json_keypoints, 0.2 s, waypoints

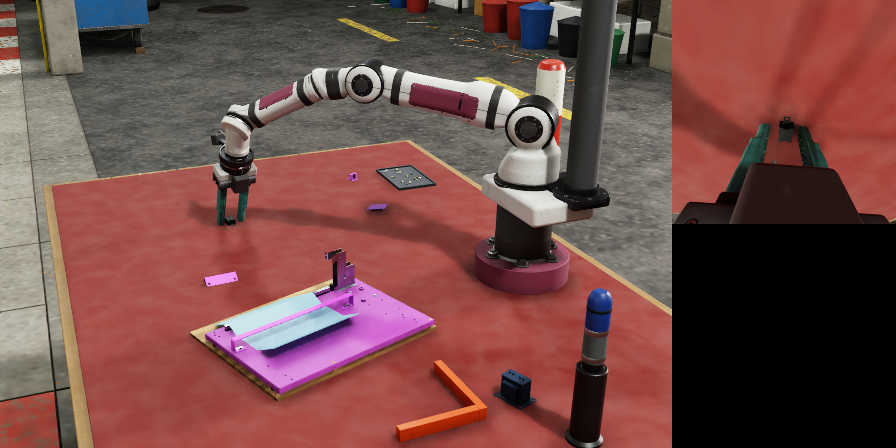R 441 -441 775, 5 -34 -94, 99 14 0, 34. Camera 795 1218 1456, -31 -87 -38, -94 34 -2
{"arm": {"points": [434.9, -400.5, 887.4, 413.9, -444.7, 774.5, 467.6, -437.2, 774.6]}}

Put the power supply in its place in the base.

{"arm": {"points": [434.8, -400.4, 887.3, 412.4, -444.9, 774.5, 469.0, -437.0, 774.6]}}
